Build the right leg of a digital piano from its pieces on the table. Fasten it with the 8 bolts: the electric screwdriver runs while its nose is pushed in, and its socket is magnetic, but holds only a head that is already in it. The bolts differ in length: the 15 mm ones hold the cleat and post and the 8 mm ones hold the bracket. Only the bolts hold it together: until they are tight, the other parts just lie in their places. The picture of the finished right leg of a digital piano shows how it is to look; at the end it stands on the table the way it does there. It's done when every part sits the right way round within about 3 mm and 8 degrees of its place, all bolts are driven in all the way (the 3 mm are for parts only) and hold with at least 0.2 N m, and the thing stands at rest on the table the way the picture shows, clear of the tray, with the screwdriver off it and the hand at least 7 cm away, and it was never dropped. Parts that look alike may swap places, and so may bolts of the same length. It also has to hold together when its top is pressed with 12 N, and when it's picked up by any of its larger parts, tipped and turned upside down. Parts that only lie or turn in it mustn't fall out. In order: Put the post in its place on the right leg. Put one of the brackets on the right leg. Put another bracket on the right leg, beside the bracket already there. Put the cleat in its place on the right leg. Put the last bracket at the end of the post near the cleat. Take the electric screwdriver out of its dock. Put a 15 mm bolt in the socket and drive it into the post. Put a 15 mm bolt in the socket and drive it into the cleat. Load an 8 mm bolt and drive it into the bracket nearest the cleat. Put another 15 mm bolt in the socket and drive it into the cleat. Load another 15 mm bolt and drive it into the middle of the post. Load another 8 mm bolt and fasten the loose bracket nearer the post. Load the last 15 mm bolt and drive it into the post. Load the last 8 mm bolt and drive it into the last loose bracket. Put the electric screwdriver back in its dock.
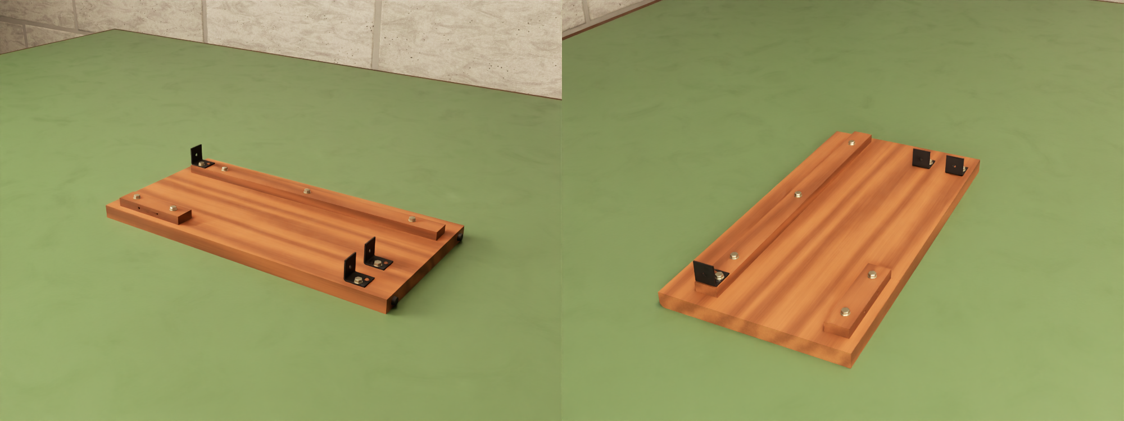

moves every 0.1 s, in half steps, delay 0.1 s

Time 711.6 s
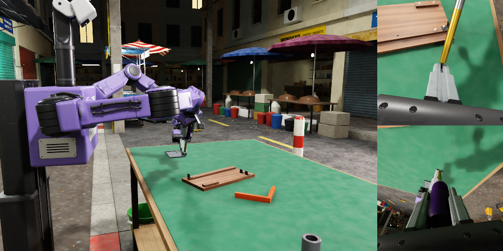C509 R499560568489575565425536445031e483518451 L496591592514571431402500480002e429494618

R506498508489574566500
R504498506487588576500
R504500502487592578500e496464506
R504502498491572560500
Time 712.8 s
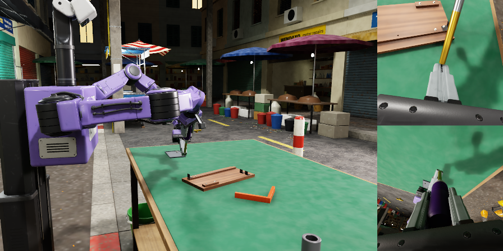C509 R499560568489576564431541440031e483519452 L496591592514571431402500480001e429494618

R500496500500516514500
hold
hold
hold
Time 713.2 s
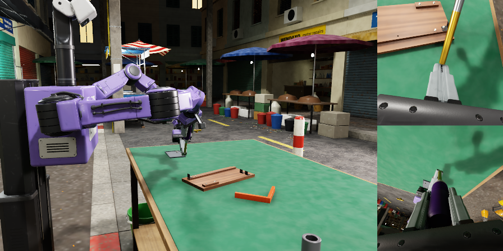C509 R500560568489576564425536444031e483518452 L496591592514571431402500480001e429494618

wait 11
R500496498
hold
hold
hold
hold
hold
hold
hold
hold
hold
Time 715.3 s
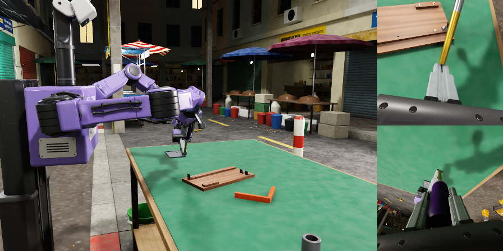C509 R500560568489576565425536445031e483518451 L496590592514571431402500480001e428494618

hold
hold
hold
hold
hold
hold
hold
R500494498
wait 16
R500496498
hold
hold
hold
hold
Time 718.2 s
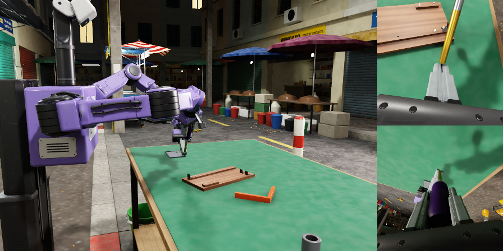C509 R500559568488576565425536445031e483518451 L496590592514571431402500480001e428494618

hold
hold
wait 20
L500500498500500500514
L498500498500500500508
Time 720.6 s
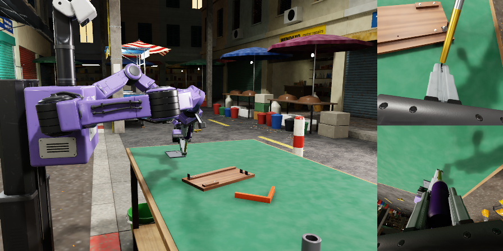C509 R500559568489576565425536445031e483518451 L496590592514571431402500480001e428494618

hold
R498498500500500500500 L500500500
R498498498 L500498502
R500496498 L498494508
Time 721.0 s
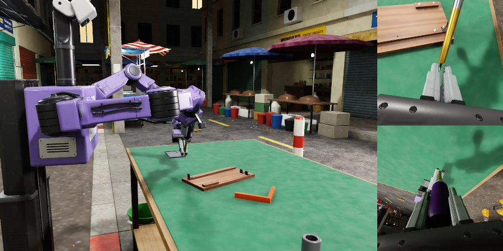C509 R500559568489575565425536445031e483518451 L496591592514571431402500480008e428494618

R502492492e500504494 L496488518
R504486478498500500500 L493486536502498504500e494492502
R507480458e499494466 L491488556504492510500
R511480432494500498500 L485496580510480520500
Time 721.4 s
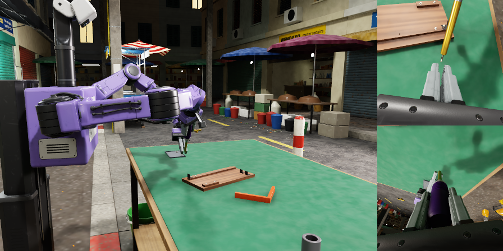C509 R500557565489576564425536445031e483517449 L495589597514572432402498479008e427493619

R513486406490500498500 L482506600514470530500
R516490382484500498500e491484416 L478514616521458538500
R518492366482500498500 L478518626525450542500
R522494358480500498500 L478522632529446544500
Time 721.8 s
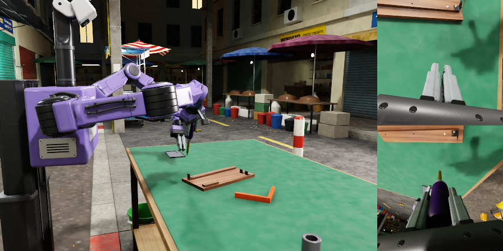C509 R503556551490580560425533443031e482515440 L492590612513579440409486462008e427493618

R524494354480500498500e475488408 L480524634529442542500
R528494354480498498500 L478528636531440540500
R530498354480498498500 L476530638531438538500
R526500354480500498500e463494421 L476528640531436534500
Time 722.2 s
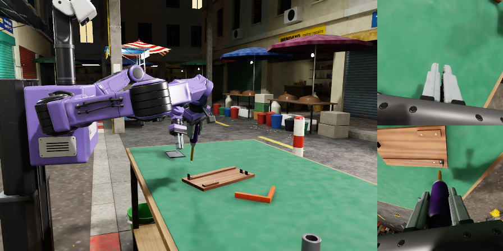C509 R508555524491587549426527439031e477513421 L488595637509591459435474429008e432495616

R522500352480500496500 L476526642532434530500
R520498354478500496500 L476522640532434526500
R518492356478500498500e457498433 L474520638534432523500
R516492358478500498500 L474520638534432519500
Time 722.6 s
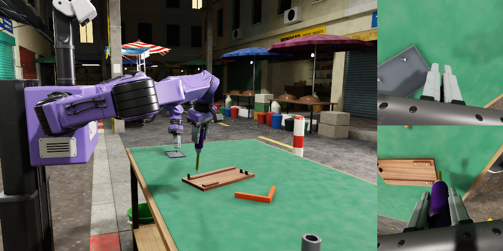C509 R511555500493592539426521436031e470512408 L484599660505597478471480406008e436503617

R514492358480500498500 L474524634534436515500
R516494354480498498500 L480526618530444512500
R518492354480498498500 L485528594524456508500
R522494352480500498500e455508453 L493526560516470504500
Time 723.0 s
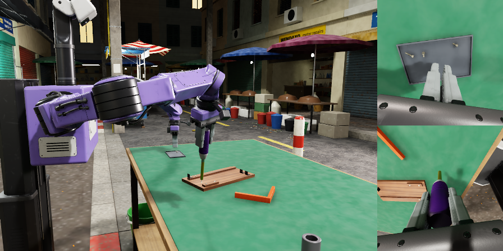C509 R514554477494596528427515434031e462512398 L481603680501600495504495400008e437514619

R522494354480500498500 L498522530510482502500
R520496356480500498500 L500514512
R516496358480500496500
R516492358480500496500
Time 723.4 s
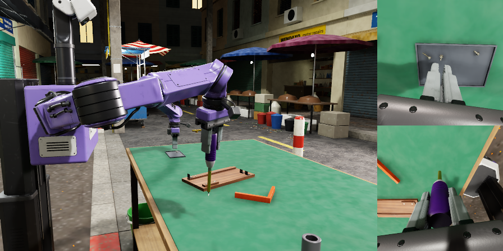C509 R518553453495598518427509433031e455513391 L481605684500600500512500401008e437518620

R516490360480500496500
R520492366480500498500e474512480
R520496380482500498500
R519496406486500498500
